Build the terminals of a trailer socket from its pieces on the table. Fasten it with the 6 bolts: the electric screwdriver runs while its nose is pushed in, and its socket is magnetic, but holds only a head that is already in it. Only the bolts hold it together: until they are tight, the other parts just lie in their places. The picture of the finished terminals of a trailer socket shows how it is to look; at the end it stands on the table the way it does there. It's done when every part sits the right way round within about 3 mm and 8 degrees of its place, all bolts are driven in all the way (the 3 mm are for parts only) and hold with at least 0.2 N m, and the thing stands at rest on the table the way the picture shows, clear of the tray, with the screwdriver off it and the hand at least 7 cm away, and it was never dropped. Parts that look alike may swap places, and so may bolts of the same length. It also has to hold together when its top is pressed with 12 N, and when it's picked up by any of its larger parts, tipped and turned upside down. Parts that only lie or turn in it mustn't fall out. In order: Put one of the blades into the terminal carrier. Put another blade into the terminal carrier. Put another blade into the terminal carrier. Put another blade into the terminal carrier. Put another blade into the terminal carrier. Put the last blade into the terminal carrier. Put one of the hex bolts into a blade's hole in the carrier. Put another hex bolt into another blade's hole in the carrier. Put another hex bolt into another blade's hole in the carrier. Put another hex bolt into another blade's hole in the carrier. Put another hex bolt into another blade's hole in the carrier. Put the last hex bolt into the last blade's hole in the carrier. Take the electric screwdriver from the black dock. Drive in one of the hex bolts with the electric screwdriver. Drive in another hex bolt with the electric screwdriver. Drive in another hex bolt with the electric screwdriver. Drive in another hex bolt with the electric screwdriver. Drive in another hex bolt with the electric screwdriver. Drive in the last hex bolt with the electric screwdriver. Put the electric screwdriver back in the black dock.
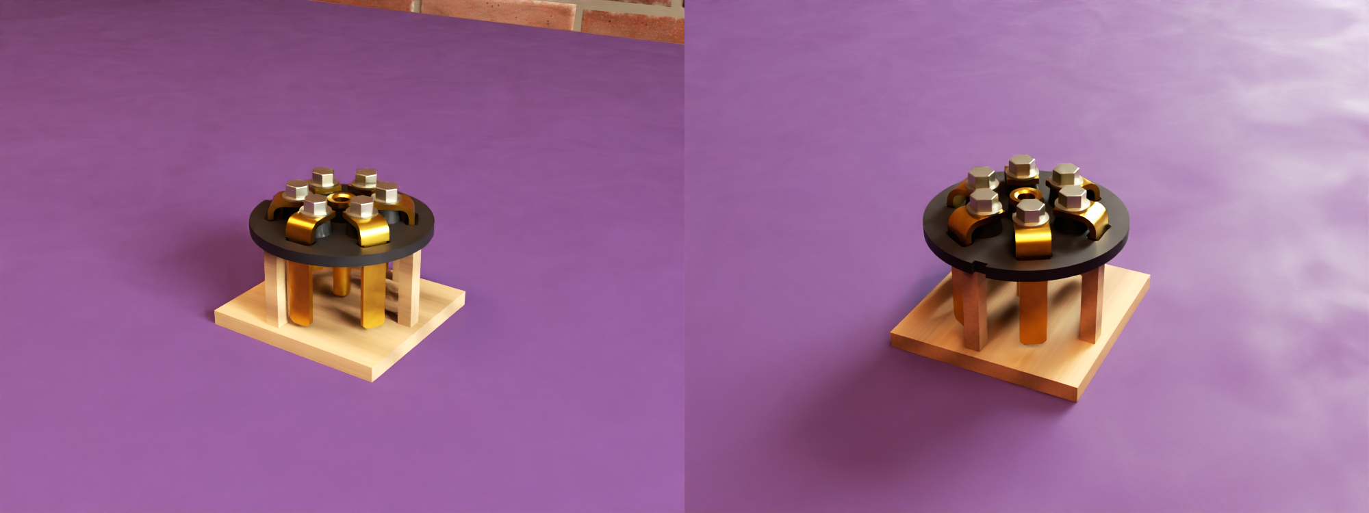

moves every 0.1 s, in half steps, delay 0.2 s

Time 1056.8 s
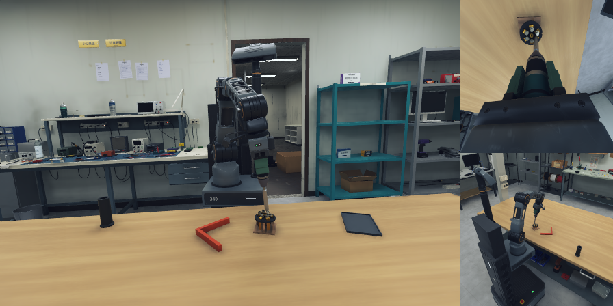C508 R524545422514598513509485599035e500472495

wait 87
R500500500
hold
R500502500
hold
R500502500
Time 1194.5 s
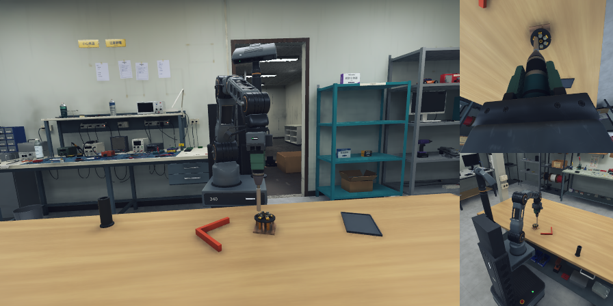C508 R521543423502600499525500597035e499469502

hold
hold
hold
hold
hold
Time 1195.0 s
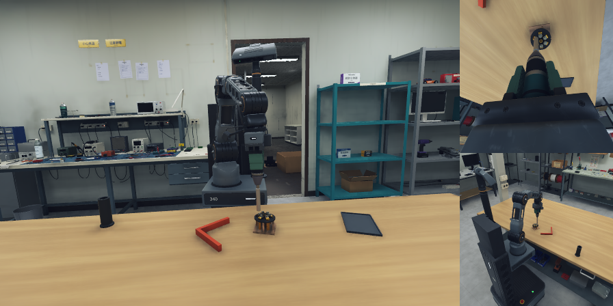C508 R520543422503600500525499597035e499469502

hold
hold
hold
hold
hold
hold
hold
hold
hold
hold
hold
hold
hold
hold
hold
hold
hold
hold
hold
hold
hold
hold
hold
hold
hold
hold
hold
hold
hold
hold
hold
hold
hold
hold
hold
hold
hold
hold
hold
hold
hold
hold
hold
hold
hold
hold
R500498500
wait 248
R500494500
R500482500
R494468501
R478456504
R455456508
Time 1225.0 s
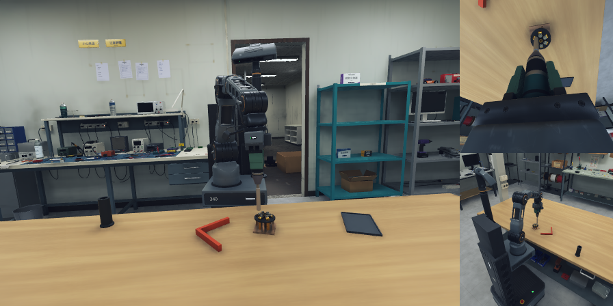C508 R521542422503600500525499597035e499469502

R428464512
R410478516
R400486517
R398492518
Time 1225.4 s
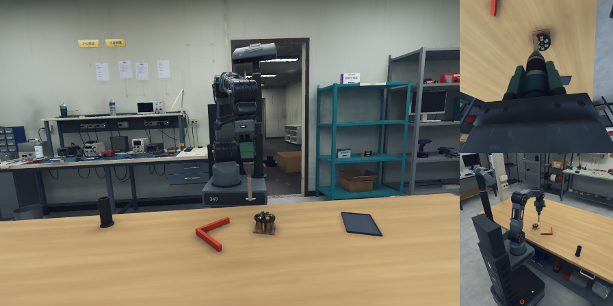C508 R511533424504600500524499597035e496468506

R400492517
R400492517
R400494517
R400494517
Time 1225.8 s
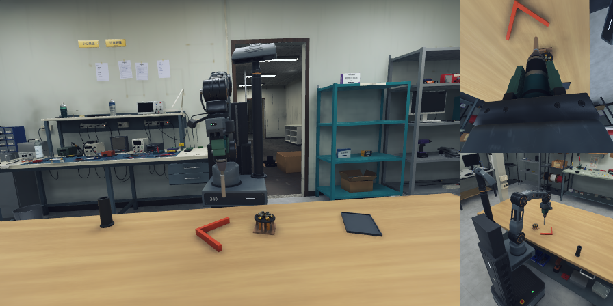C508 R490531427504600499525500597035e492466511

R400494517
R398494518
R398494518
R399492515500500500500
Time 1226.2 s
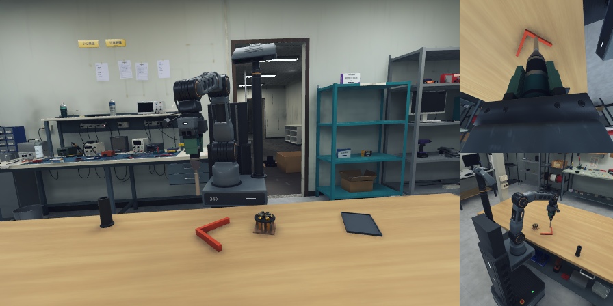C508 R468530430504600499525500597035e488466512

R399494515
R397494516
R398494518
R398494518
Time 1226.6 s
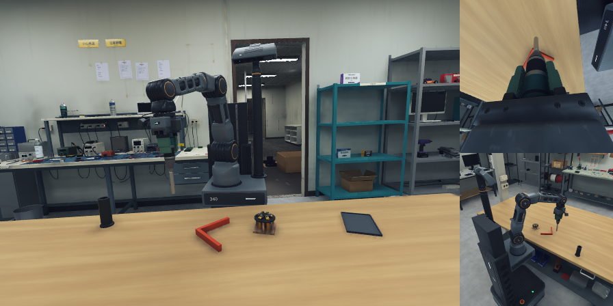C508 R446529434505600499525500597035e483468509

R397494516
R400494517
R400494517
R400494517
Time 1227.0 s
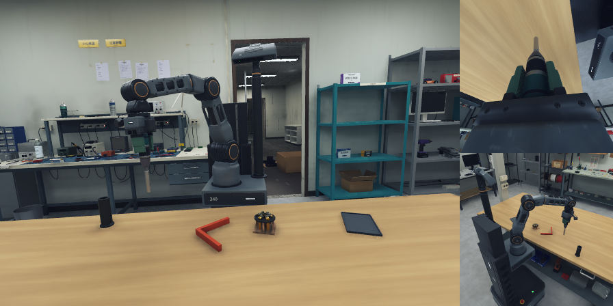C508 R424528437504600499524500597035e475470504

R397494516
R401494516
R412498516
R426502513
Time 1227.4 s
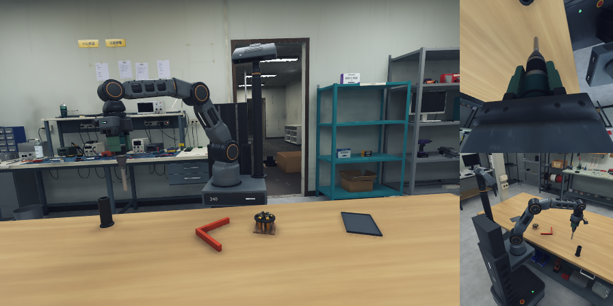C508 R402526440504600499524500597035e462476499

R444508509
R461512506
R479514503
R492512502
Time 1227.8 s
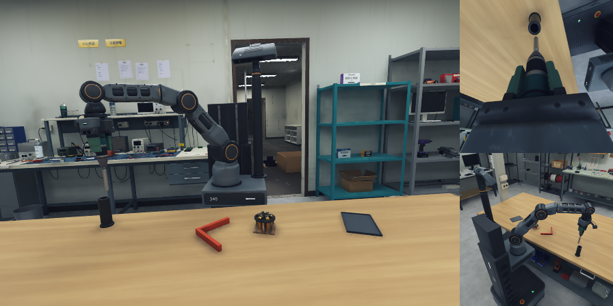C508 R386527443504600499524500597035e451485495

R498510501
hold
R500500500
hold
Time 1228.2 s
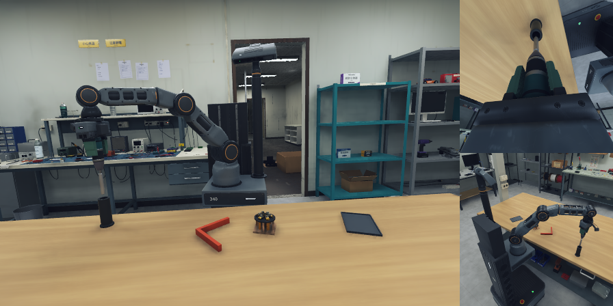C508 R383530444504600499524500597035e449486494

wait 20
R500500500
R500510500
R500524500
R500542500
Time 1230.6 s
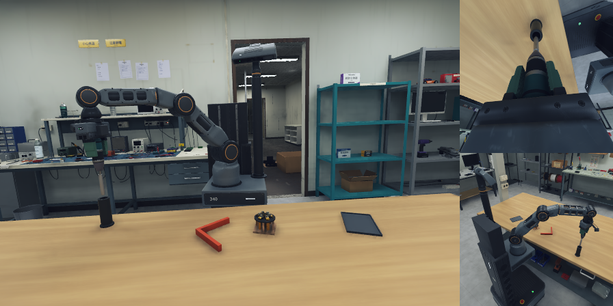C508 R383531443504600499524500597035e449487494

R498552501
R499558503
R499558503
R500558500
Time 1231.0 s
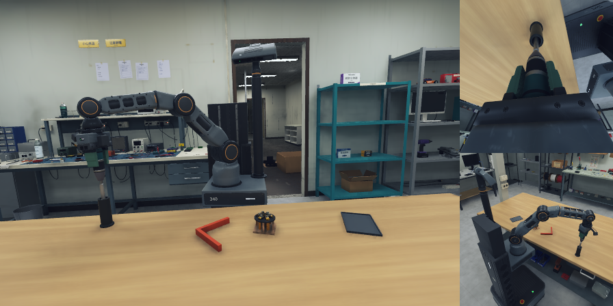C508 R382541443504600499524500597035e449487494

R500554500
R500542500
R501530502
R501520502
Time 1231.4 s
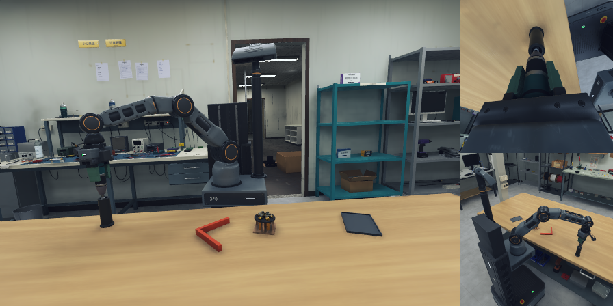C508 R382554444504600499525500597035e448488494

R500512500
R500506500
R498504501
R498504501
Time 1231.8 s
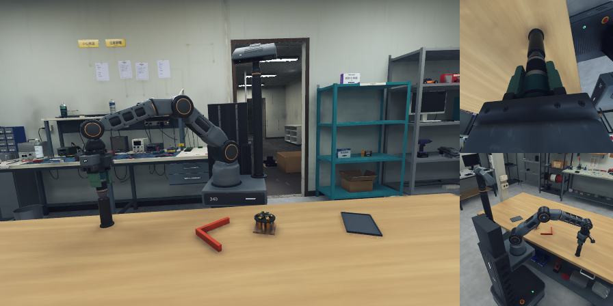C508 R382558444504600499525500597035e447489493

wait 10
R496502502501500502527
hold
hold
hold
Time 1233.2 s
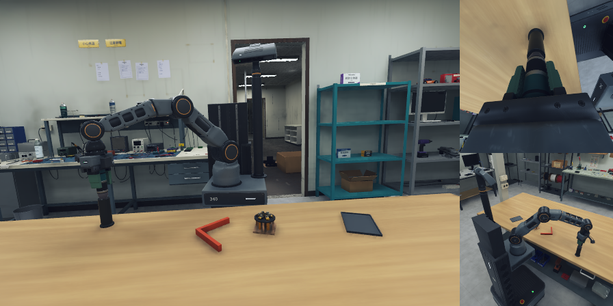C508 R382559444505600499525500597035e447489493

R500502500
hold
hold
hold
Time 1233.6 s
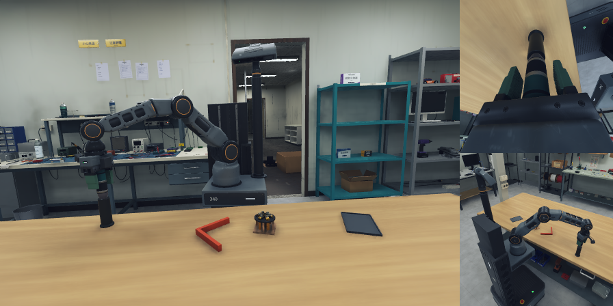C508 R382559444504600499525500597060e447489493

hold
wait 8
R500496500
R500484500
R500464500
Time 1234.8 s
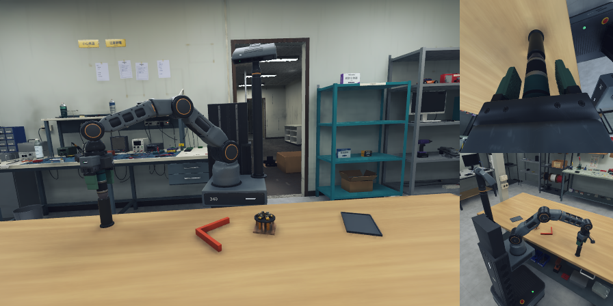C508 R382559444504600499525500597062e447489493

R500444500
R500436500
R500438500
R500448500
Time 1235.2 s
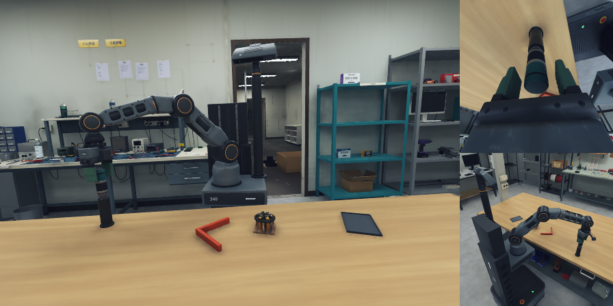C508 R382550444504600499524500597062e448488494

R500462500
R500474500
R500482500
R500490500
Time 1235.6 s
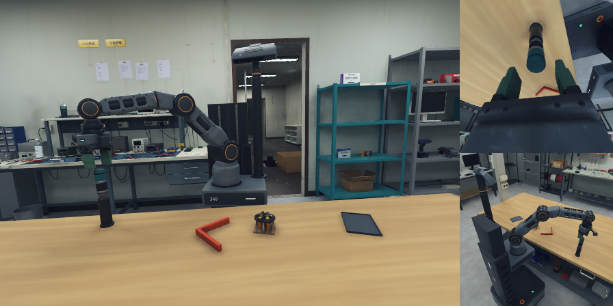C508 R382540444504600499524500597062e449487495

R500494500
hold
hold
hold
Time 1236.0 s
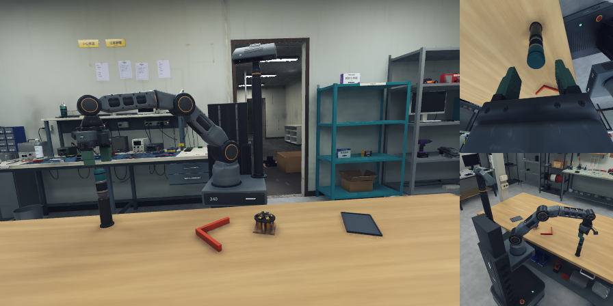C508 R382537444504600499524500597062e449487495

hold
hold
hold
hold
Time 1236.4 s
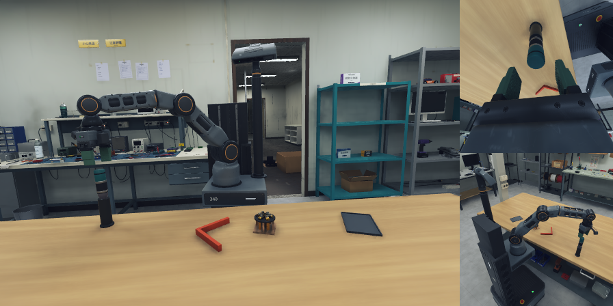C508 R382537444504600499524500597062e449487495

hold
hold
hold
hold
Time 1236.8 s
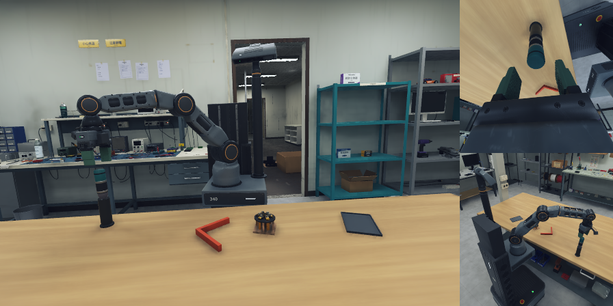C508 R382538444504600499524500597062e449487495

done
